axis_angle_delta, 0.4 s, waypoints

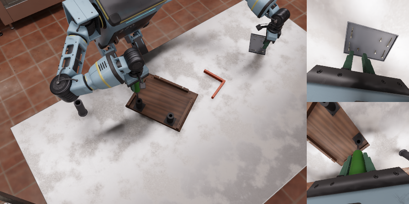R 418 -199 931, -1 1 -100, 0 -100 -1, 33. L 542 614 797, 1 0 -100, -62 78 -1, 26. Base. Camera 986 -524 1961, -39 29 -88, 59 81 1

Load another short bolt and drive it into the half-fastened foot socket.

right position: 0.0 0.0 -0.4; rotation: -0.64 0.69 -0.34 0.4; gripper: 0.0
left position: 0.0 0.0 0.0
base: 0.0 0.0 0.0
